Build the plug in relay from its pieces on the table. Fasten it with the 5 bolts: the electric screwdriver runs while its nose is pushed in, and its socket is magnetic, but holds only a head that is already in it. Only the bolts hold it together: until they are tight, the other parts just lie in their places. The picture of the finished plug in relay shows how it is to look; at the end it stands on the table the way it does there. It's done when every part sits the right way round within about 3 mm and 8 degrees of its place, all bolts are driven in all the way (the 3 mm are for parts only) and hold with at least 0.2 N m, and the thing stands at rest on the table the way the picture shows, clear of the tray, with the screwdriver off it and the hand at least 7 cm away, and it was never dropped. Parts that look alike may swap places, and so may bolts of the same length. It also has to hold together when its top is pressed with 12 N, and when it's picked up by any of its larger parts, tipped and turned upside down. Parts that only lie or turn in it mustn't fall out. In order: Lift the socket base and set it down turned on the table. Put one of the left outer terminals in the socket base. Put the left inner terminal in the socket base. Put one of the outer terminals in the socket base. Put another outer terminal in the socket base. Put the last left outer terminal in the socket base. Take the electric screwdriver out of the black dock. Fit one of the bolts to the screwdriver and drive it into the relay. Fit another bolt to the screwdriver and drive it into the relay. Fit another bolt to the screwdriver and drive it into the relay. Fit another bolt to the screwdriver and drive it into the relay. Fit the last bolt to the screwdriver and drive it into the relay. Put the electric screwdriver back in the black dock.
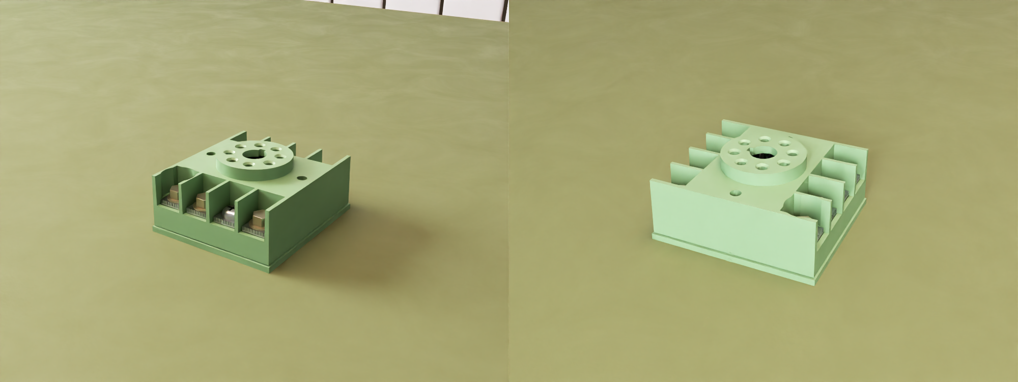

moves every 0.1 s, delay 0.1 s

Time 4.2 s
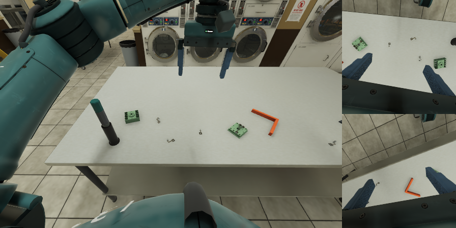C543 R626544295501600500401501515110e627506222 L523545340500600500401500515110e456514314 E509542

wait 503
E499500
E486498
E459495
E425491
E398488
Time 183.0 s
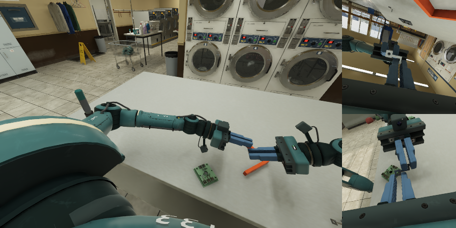C538 R568597316414543529535508593012e617563226 L570590322593507464535509593006e446573338 E539538

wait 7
L500500500500500500514
L500500500500500500507
hold
hold
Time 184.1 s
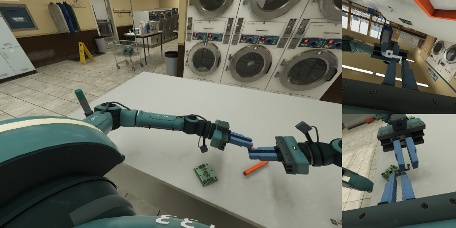C538 R568597316414543529535508593012e617563226 L570590322593507464535509593013e446573338 E539538

L499500500
L495500502
L492500504
L491500504
L493499503
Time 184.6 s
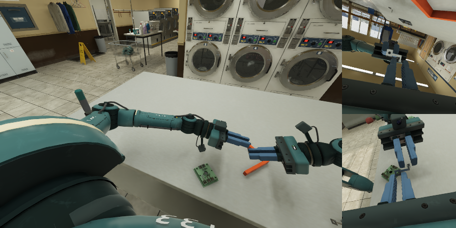C538 R568597316414543529535508593012e617563226 L568590323593507464535509593013e444573338 E539538

hold
hold
hold
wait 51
R501500499 L498500500
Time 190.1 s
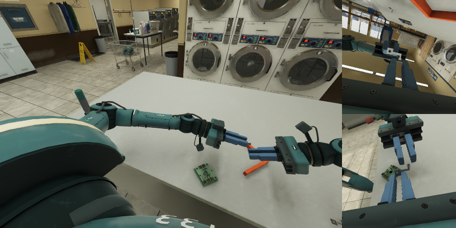C538 R568597316414543529535508593012e617563226 L567590324593507464535509593013e442572338 E539538

R506497498 L493500503
R511493496 L485499507
R506494494500499498500 L475498509502501502500
R496499493501498495500 L468498511504501505500
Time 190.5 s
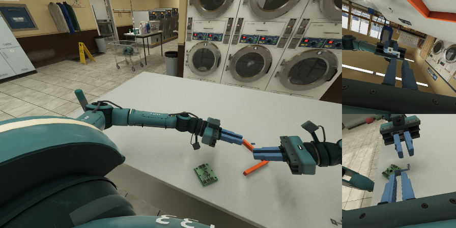C538 R571595315415543529535508593012e617563225 L562590326593508464535508593013e439572337 E539538

R486504494503497488500 L466499512509501509500
R481509495504494482500 L467499511514502513500
R479511497504491477500e500477512 L469500510516503515500
R480512499504489474500 L471501511517504517500
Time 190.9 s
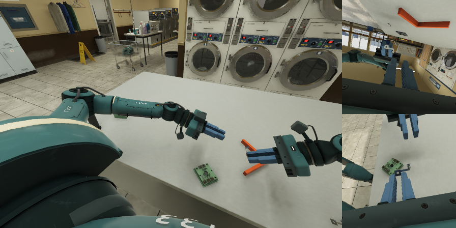C538 R564597312423559525529497596012e619559224 L547589331589528465537499593013e427559337 E539538

R482511499504488473500 L472501511518505518500
R485511498503487473500 L473500511518505519500
R486511498501485473500 L473501510517506520500
R486511497499484474500 L473501510517507520500
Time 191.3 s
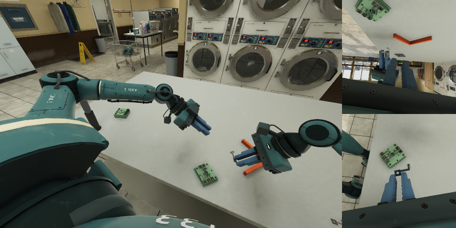C538 R557602312449585516505484599012e616546233 L535589335575559471546486588013e422545336 E539538

R486512497498484474500e475473534 L473500510517509520500
R486512497497484475500 L473499509516509521500e505489502
R485515498496484477500e467483534 L472499510515510521500
R485518499496486481500 L471498511514510521500e508493504
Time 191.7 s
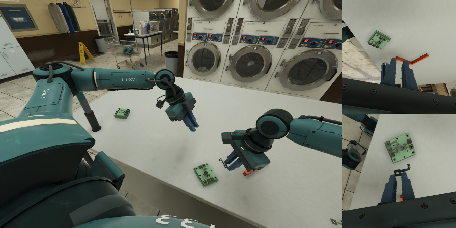C538 R550607311483598504476491597012e606536248 L522589340549585481561482577013e422539336 E539538

R487518500497490487500 L470496511513511521500
R491521498498495493500 L469498510511511521500
R496517499499498497500 L468494511510510519500
R498513500 L467494510508509517500
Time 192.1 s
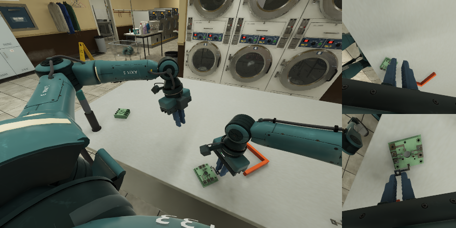C538 R546617310500600499463501593012e594536258 L509588345519598493576490564013e424537337 E539538

R499507500500500500500 L469495509505507513500
L474495507503505509500
L481497506502503505500
L488498504
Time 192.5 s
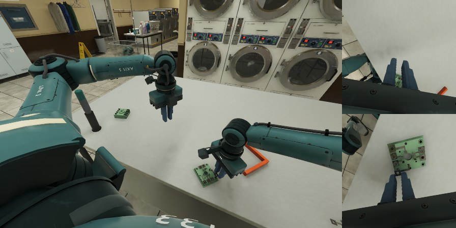C538 R545619310500600499463501593012e593538259 L496585349501600500583499556013e422536336 E539538

L494499502500501501500
hold
hold
hold
hold
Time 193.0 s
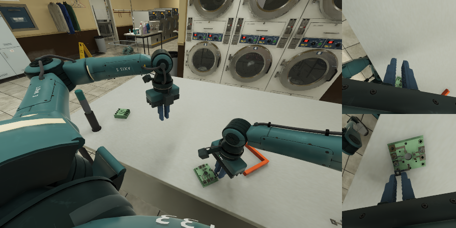C538 R545619310500600499463501593012e593538259 L494585350500600500583500555013e420536335 E539538

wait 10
R500501500
R501504500
R501507500
R501507500
R500506500
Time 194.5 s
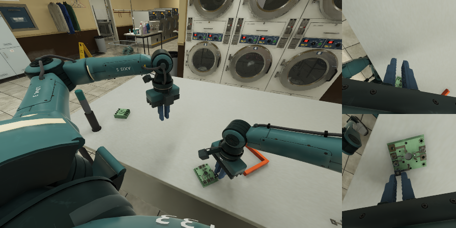C538 R546621310500600499463501593012e593539259 L494585350500600500583500555013e420536335 E539538

R500505500e498499501
R500504500 Le500498500
R500502500 L500500500
R500502500
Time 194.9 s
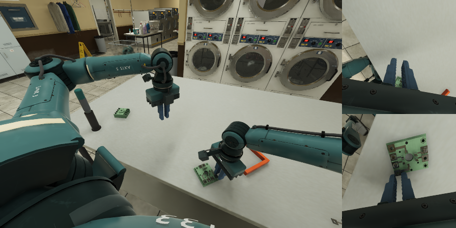C538 R546622310500600499463501593012e592538259 L494584350500600500583500555013e421535335 E539538

hold
hold
hold
R500500500
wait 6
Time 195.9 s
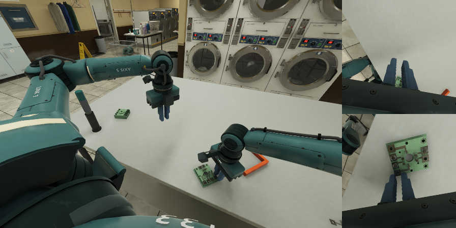C538 R546624310500600499463501593012e592540260 L494586350500600500583500555013e420536335 E539538

hold
hold
hold
hold
hold
hold
hold
hold
hold
R499500500
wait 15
R500500500500500500505
hold
hold
hold
hold
hold
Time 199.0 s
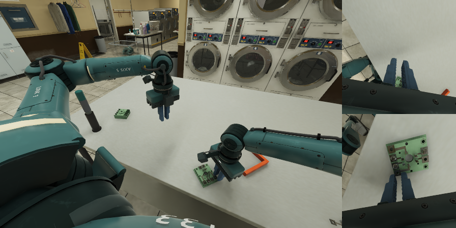C538 R545624310500600499463501593012e592540260 L494586350500600500583500555013e420536335 E539538

hold
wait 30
E489502
E464506
E430511
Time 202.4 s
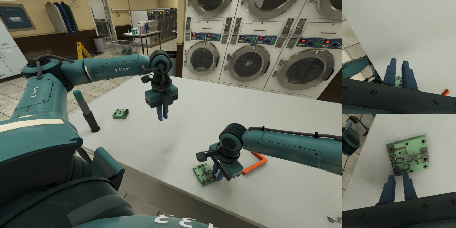C538 R543624311500600499460501592017e591540262 L491586350500600500582500557013e418536333 E538538

E398516
E376519
E369520
E378519
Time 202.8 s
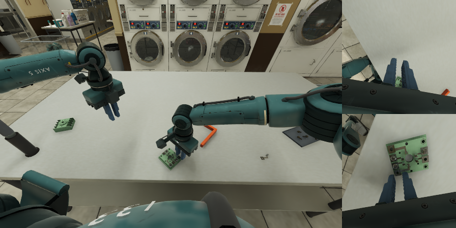C542 R504623322501600499425501566017e568538298 L440584334500600500550500587013e381534288 E513542

E401516
E435510
hold
hold
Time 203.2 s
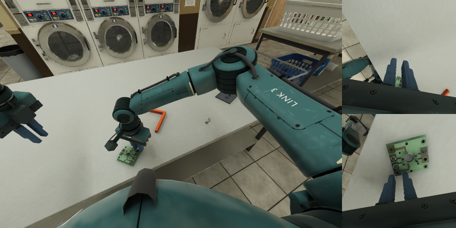C546 R468621317501600499405501533017e537537319 L404583304500600500513500599013e367533238 E490546

hold
hold
hold
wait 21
R500493499
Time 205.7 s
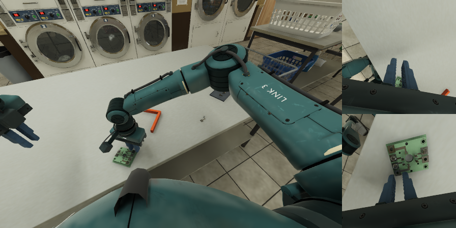C546 R464621315501600499404501528017e532537321 L401583299500600500508500600013e367533232 E488546

R500484499
R504478502500497500500
R510474506500494500500
R518477510500487500500
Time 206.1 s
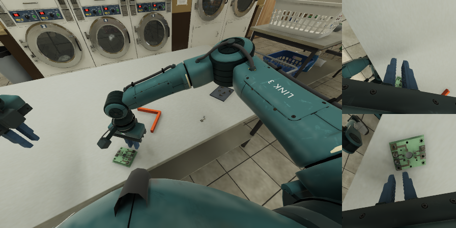C546 R465614316501600499403501525017e534534321 L401583299500600500508500600013e367533232 E488546

R524482512500480500500
R526488513500475500500
R525491513500473500500
R522493511500471500500
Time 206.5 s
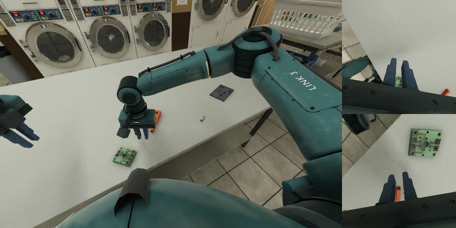C546 R476607321501600500400501494017e545529323 L401583299500600500508500600013e367533232 E488546

R521494510500470500500
R520496510500470499500
R519497510500470499500e518498499
R518498509500470500500
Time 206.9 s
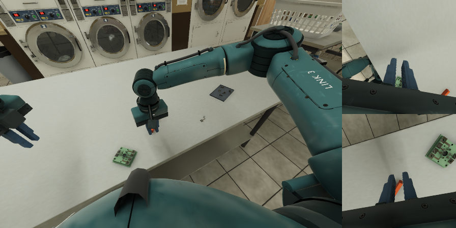C546 R484604325501600500410501455017e556529323 L401583299500600500508500600013e367533232 E488546

R518497509500469500500
R517497509500469500500
R517498508500468500500e515499498
R517499508500468499500 Le500496500
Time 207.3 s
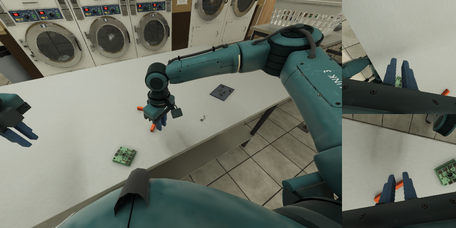C546 R492602330500600501445501416017e564528323 L401581299500600500508500600013e367533232 E488546

R517498508500469499500
R517499507500469500500
R516500507500468500500
R515499508500468500500
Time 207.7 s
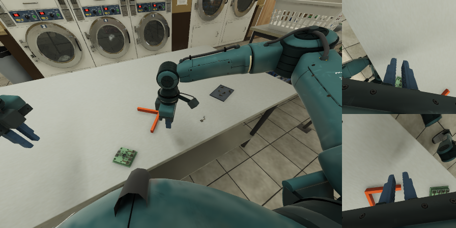C546 R500603333500600501490501400017e571529322 L401583299500600500508500600013e367533232 E488546

R515500508500469500500
R515500508500468500500
R515500507500468500504
R516501508500468500500
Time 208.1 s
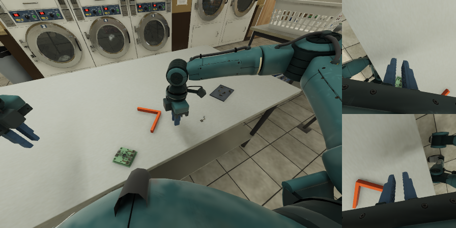C546 R506602337500600501538501408018e577531321 L401583299500600500508500600013e367533232 E488546

R516501508500469500497e512500496
R516501509500469500500
R517501509500469500500
R518502509500469500500
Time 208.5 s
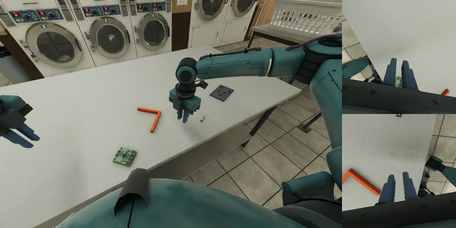C546 R513603340499600500577501436018e583532319 L401583299500600500508500600013e367533232 E488546

R518502510500469500500
R518502510500469500500
R519503509501470500500e511500494
R520503510501470500500
